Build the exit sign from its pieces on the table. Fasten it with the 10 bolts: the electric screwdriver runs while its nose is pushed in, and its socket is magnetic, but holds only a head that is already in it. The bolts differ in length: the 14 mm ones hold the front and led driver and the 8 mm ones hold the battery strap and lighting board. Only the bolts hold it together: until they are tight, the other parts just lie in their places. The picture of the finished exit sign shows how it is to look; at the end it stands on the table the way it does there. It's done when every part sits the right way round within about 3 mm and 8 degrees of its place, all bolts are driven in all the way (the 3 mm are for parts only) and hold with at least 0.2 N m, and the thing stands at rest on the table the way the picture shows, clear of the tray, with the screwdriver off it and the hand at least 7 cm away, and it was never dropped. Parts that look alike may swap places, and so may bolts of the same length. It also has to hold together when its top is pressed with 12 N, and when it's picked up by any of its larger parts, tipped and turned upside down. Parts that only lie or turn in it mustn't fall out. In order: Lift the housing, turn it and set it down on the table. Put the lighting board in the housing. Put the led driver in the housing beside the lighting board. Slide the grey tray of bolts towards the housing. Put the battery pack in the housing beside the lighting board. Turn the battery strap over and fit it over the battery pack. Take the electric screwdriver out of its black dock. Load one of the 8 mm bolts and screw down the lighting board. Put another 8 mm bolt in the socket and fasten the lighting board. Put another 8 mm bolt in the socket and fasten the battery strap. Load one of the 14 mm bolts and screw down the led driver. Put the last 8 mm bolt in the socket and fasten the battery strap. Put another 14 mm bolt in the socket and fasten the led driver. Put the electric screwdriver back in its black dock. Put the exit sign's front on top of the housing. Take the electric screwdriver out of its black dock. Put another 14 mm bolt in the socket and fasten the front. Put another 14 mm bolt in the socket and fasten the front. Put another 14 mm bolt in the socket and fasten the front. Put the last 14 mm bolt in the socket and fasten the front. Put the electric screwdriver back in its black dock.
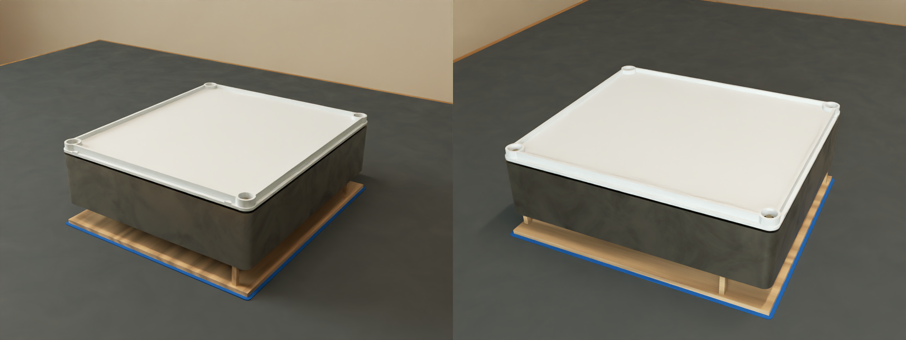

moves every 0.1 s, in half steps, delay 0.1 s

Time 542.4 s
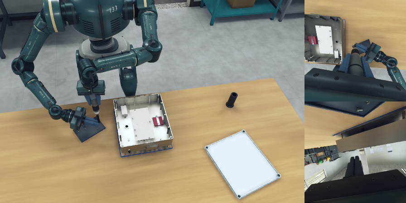C552 R444776429597520485515500599002e343740490 L444735428501600498400501495030e506690470

L500500500500406502500
R500498500500500498500 L500500500500406500500e500502500
Re500500500 L498500500500404500500
L498500500498412500500
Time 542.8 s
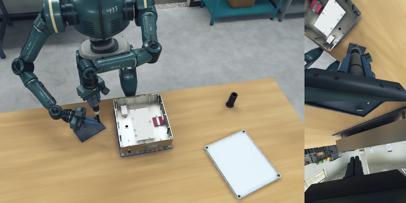C552 R444776429597519485515500599002e343741490 L444735428501600499427500432030e505691470

L500498500498448500500
L500502502500482500500
L500500500
hold
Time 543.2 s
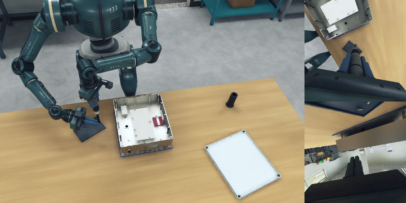C552 R444776429597519485515499599002e343740490 L444735428502600499460500408030e505691470

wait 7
L500500502
hold
L500504502
L500504502500518500500
